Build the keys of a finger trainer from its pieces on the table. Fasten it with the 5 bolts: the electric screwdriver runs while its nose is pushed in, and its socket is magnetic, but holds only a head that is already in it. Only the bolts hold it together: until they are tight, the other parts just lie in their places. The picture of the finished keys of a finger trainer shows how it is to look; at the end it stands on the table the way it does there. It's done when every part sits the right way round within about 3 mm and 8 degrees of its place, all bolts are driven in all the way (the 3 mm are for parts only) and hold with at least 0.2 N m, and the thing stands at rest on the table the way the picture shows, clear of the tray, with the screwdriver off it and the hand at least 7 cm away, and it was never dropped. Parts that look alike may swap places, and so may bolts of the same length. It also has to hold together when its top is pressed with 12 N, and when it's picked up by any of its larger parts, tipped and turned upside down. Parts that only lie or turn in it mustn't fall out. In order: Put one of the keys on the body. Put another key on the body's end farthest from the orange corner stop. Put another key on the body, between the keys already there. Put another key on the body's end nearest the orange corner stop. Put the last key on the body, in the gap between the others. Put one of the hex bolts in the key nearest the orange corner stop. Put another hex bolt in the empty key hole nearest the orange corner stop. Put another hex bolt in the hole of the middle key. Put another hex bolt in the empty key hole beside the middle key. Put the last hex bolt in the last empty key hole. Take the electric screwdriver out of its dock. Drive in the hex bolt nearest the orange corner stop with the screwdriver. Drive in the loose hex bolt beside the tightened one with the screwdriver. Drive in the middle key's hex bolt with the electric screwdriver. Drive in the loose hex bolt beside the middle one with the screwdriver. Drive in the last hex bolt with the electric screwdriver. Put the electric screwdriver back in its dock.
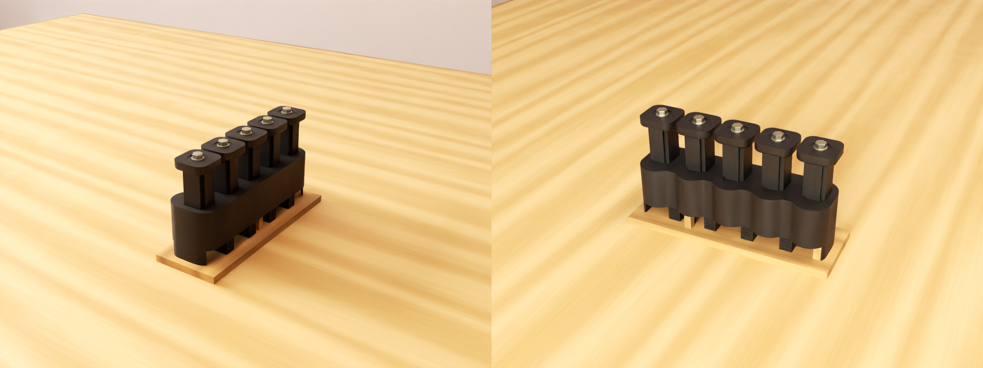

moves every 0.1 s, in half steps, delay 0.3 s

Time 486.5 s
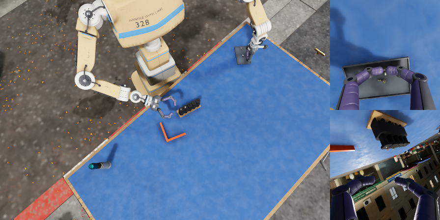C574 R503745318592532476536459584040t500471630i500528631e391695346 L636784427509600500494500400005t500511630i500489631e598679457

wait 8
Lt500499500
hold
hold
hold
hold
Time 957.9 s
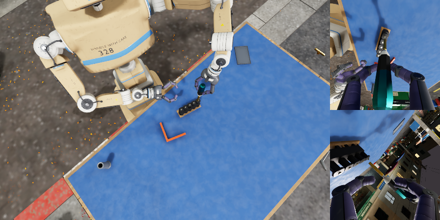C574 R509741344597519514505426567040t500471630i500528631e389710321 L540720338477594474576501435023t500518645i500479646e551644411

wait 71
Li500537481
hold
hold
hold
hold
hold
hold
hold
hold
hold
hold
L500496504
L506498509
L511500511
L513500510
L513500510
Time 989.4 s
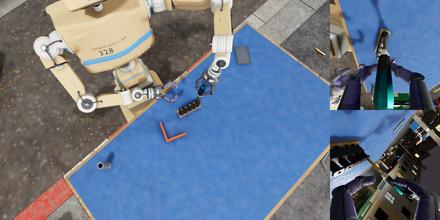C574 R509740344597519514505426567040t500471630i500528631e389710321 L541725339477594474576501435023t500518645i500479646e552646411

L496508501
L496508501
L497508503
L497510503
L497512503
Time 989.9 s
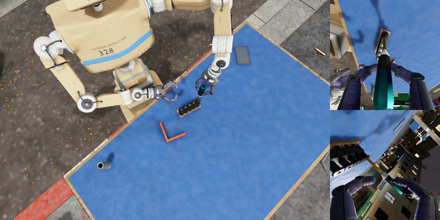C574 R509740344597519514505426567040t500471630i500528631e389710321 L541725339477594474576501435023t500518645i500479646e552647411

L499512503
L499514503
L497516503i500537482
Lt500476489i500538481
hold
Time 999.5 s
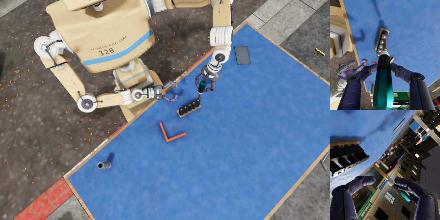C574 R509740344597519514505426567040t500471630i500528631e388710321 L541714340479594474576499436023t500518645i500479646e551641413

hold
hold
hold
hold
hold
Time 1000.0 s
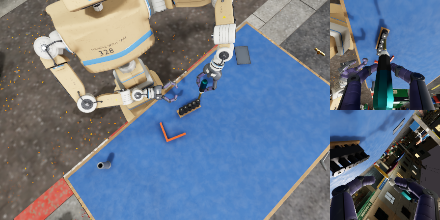C574 R509740344597519514505426567040t500471630i500528631e388710321 L541713340477593472577500436023t500518645i500479646e552642415

hold
hold
hold
hold
hold
hold
hold
hold
hold
hold
hold
hold
hold
hold
hold
hold
hold
hold
Li500538480
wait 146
L496492501
L496490500
L497486499503500501500
L497484499
L497486499
L498488501
hold
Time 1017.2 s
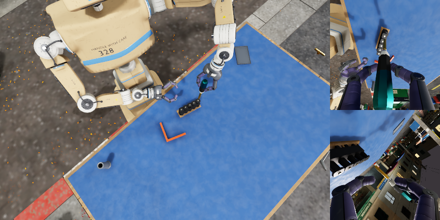C574 R509740344597519514505426567040t500471630i500528631e389710321 L541713340477593473577500436023t500518645i500479646e551641414

L496494501
hold
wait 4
B500499500
B502493500
B504484500
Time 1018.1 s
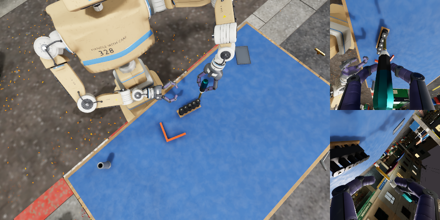C574 R509741344597519514505426567040t500471630i500528631e389710321 L542711340476593474577501436023t500518645i500479646e551640413

B507475500
B509466500
B511457500
B513450500
B515444501
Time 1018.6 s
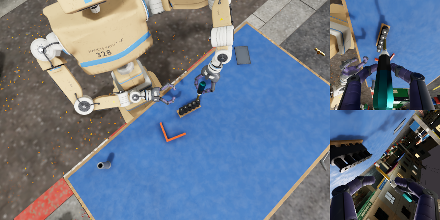C574 R505741341597519514505426567040t500471630i500528631e383710316 L538711337476593473577501436023t500518645i500479646e545640408

B517439501
B518435500
B517434500
B517433500
B517435500
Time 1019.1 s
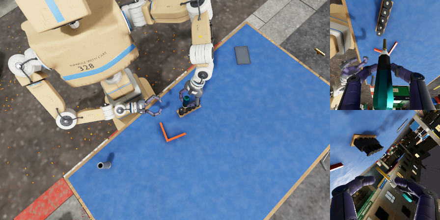C574 R485740323597519514505426567040t500471630i500528631e362710297 L518711318476593473577501436023t500518645i500479646e524640389

B517437500
B516441500
B514446500
B513451500
B511459500
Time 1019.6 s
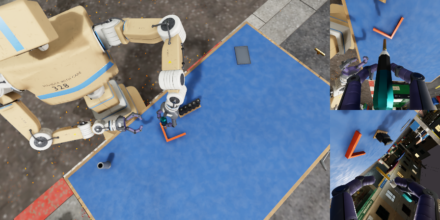C574 R456740296597519514505426567040t500471630i500528631e336710272 L489711291476593474577501436023t500518645i500479646e497640365

B509468500
B506476500
B503486500
B501495500
hold
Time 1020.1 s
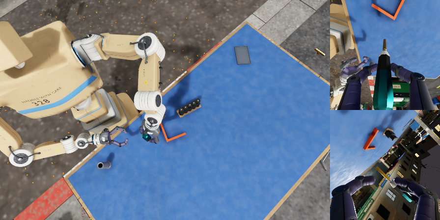C574 R438740279597519514504426567040t500471630i500528631e317710255 L471711275476594474577501436023t500518645i500479646e479640348

hold
hold
hold
hold
hold
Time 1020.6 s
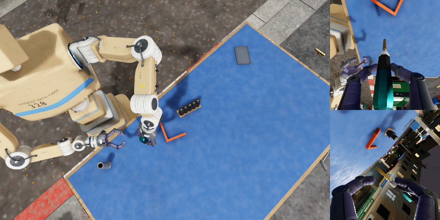C574 R434740276597519514505426567040t500471630i500528631e314710252 L468711272476593473577501436023t500518645i500479646e476640345

hold
hold
hold
hold
hold
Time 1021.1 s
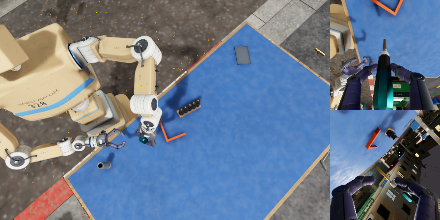C574 R434740276597519514505426567040t500471630i500528631e314710252 L467711271476593474577501436023t500518645i500479646e476640345

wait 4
L496494501
L488488498
L481480495
L465474488
L450470483
L435468476
L421468469
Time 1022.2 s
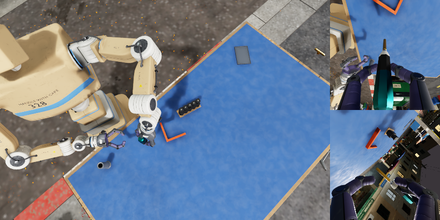C574 R435741276597519514505426567040t500471630i500528631e314710252 L466710271476593474577501436023t500518645i500479646e476639345

L416474467
L417480464
L414484463
L413490466501500502500
L412494468e459492450
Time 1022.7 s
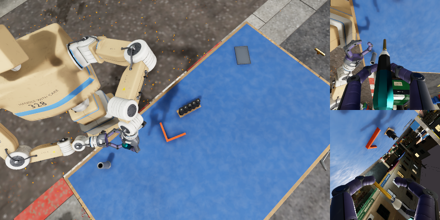C574 R434740276597519514505426567040t500471630i500528631e314710252 L451703264477594474577501436023t500518645i500479646e471636337

L411494466
L411498465
L412504464
L415512465
L418520466
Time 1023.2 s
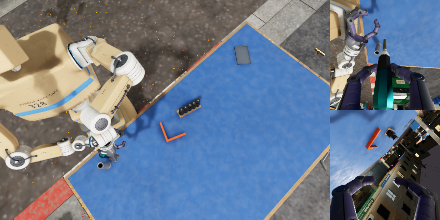C574 R434741276597519514505426567040t500471630i500528631e314710252 L425701253476594474577502436023t500518645i500479646e460633324

L431528472
L439536477
L457536485
L473530491
L488520498
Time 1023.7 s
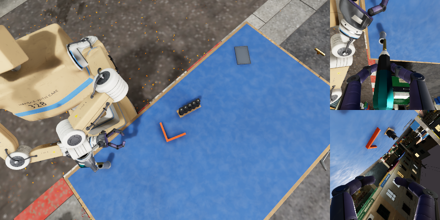C574 R434740276597519514504426567040t500471630i500528631e315710252 L403706243476594474577502436023t500518645i500479646e446636310

L496510501
hold
L499498503
hold
hold
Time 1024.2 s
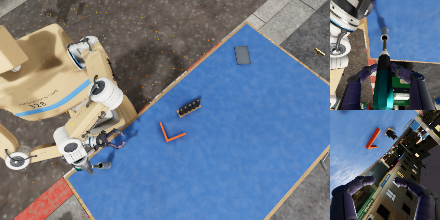C574 R434740276597519514504426567040t500471630i500528631e314710252 L397714241476594474577502436023t500518645i500479646e442641305

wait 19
Lt500476489
hold
hold
hold
Lt500475488
hold
hold
hold
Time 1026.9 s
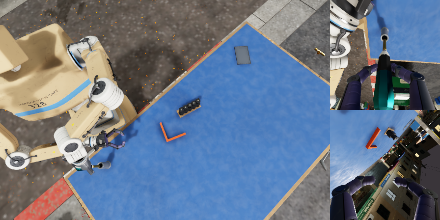C574 R434740276597519514504426567040t500471630i500528631e314710252 L397715240476593474577502436023t500518645i500479646e442641305

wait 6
L499496503
L499502503
L499512503502500499500
L499526503
L499542503
L499556503
L499560503e498534490
L500558504
L500558504
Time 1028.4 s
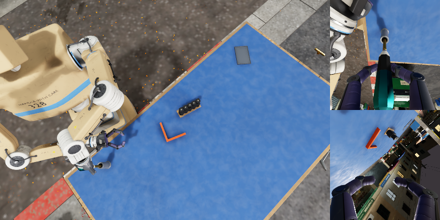C574 R434740276597519514504426567040t500471630i500528631e314710252 L397721240476594475577502436023t500518645i500479646e442645304

L500550504
L497534503
L498518501500500500500
L499506503
hold
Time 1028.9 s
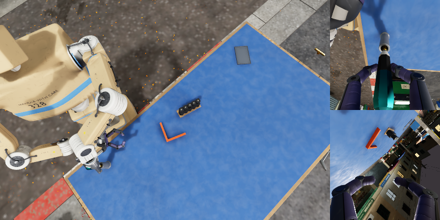C574 R434740276597519514505426567040t500471630i500528631e314710253 L397738241476594475577503436023t500518645i500479646e442655302

hold
L499494503
hold
hold
hold
hold
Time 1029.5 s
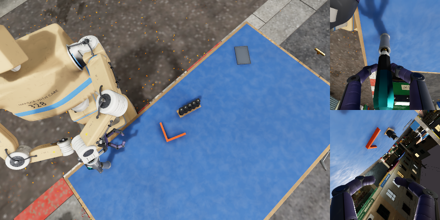C574 R434740276597519514504426567040t500471630i500528631e314710253 L397741240476594475577503436023t500518645i500479646e442657302

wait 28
L500498504501500497500
L500502504
L499506503
L499508503
L497508503
L497508503
L497506503
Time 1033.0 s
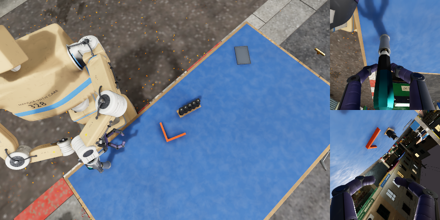C574 R434740276597519514504426567040t500471630i500528631e314710253 L397742241477594476577502436023t500518645i500479646e441657301

L499502503
hold
hold
hold
hold
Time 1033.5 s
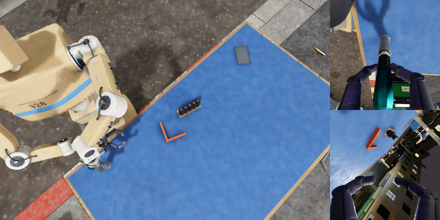C574 R434740276597519514504426567040t500471630i500528631e314710252 L397745241477594476577502436023t500518645i500479646e441659301

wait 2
Lt500478490i500535483
Lt500480492i500531486
L499498503t500490497i500516495
Lt500501500i500500501
Lt500502500i500498500
Lt500504500i500496500
Lt500508500i500493499
Lt500509500i500493499
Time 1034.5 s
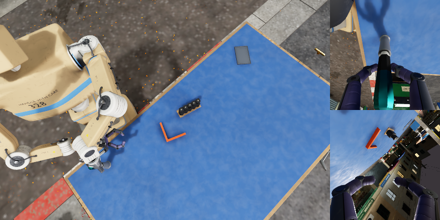C574 R434740276597519514504426567040t500471630i500528631e314710253 L397745241477594476577502436024t500519645i500478647e441659301

Lt500506500i500496500
hold
Lt500510501i500490501
hold
hold
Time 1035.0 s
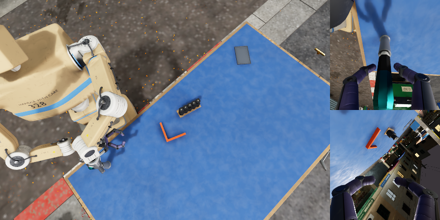C574 R434740276597519514504426567040t500471630i500528631e314710252 L397745241477594476577502436042t500529645i500471646e441659301

Lt500503500
hold
hold
L499490503
L499480503
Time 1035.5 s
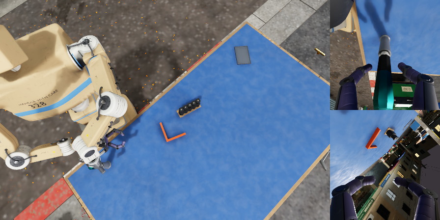C574 R434740276597519514504426567040t500471630i500528631e314710252 L397745241477594476577502436061t500539646i500461647e441659301

L499460503
L501438504
L502422506
L502410506
L502414506
L500422504e491450510
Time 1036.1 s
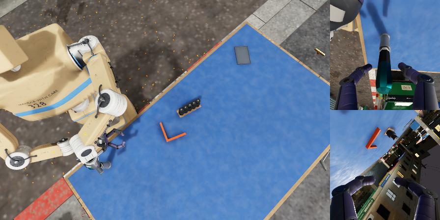C574 R434740276597519514504426567040t500471630i500528631e314710252 L397737241477594475577502436061t500539646i500461647e442654302

L497442503
L499460503
L499478503
L499490503
hold
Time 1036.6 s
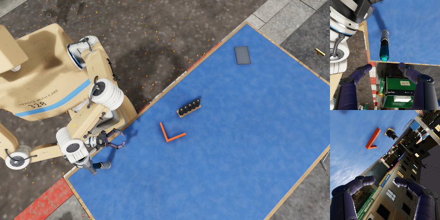C574 R434740276597519514504426567040t500471630i500528631e314710253 L397717242477594475577502436061t500539646i500461647e442641305

hold
hold
hold
hold
hold
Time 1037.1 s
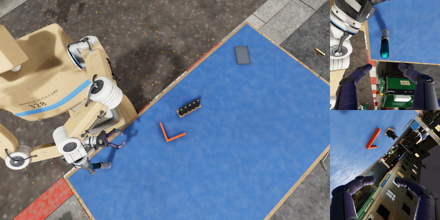C574 R434740276597519514504426567040t500471630i500528631e314710252 L398714242477594476577502436061t500539646i500461647e442640306

hold
hold
hold
hold
hold
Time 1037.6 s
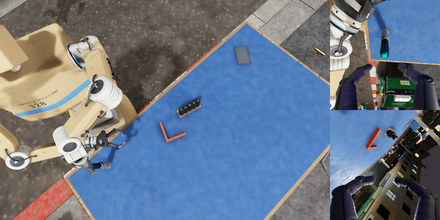C574 R434740276597519514504426567040t500471630i500528631e314710252 L398714242477594476577502436061t500539646i500461647e442640306

done
